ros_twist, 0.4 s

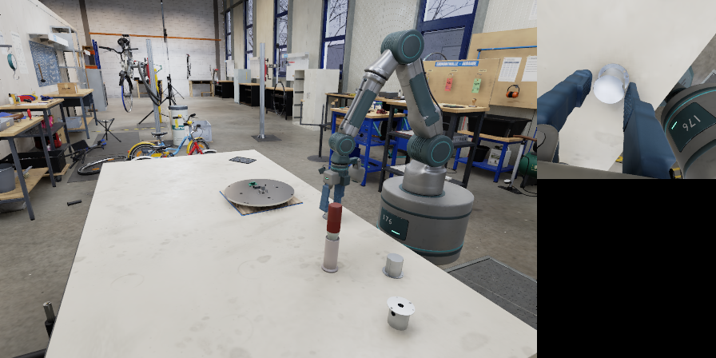R 407 -61 42, 0 0 -100, -99 -17 0, 53. Base. Camera 1075 826 530, -37 -87 -33, -92 39 1

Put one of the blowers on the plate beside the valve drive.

twist: {linear: {x: 0.001, y: -0.001, z: -0.007}, angular: {x: 0.00, y: 0.00, z: 0.00}}
gripper: {position: 0.053}
cmd_vel: {linear: {x: 0.000, y: 0.000}, angular: {z: 0.000}}
